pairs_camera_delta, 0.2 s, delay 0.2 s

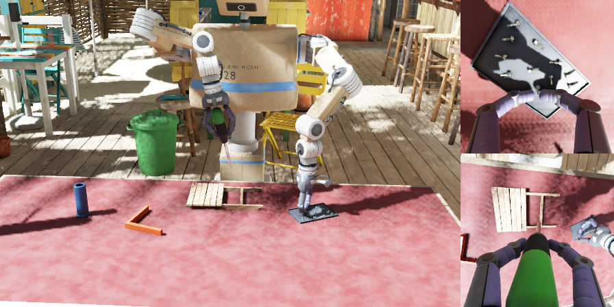R -27 -72 1686, 19 91 36, 98 -16 -12, 28, tips 0 -23 146, 0 22 146. L 257 199 1708, -1 93 38, -42 34 -84, 5, tips 0 11 130, 0 -11 131. Base. Camera 828, 0 -93 -37

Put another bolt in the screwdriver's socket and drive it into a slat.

R: position x=+0 y=-1 z=+0 grip=-15 thumb thumb_x=+0 thumb_y=+28 thumb_z=-13 index index_x=+0 index_y=-39 index_z=-21 | L: position x=-1 y=+5 z=+0 grip=+1 thumb thumb_x=+0 thumb_y=+0 thumb_z=+0 index index_x=+0 index_y=+0 index_z=+0 | base forward=+0 left=+0 turn_left=+0.0
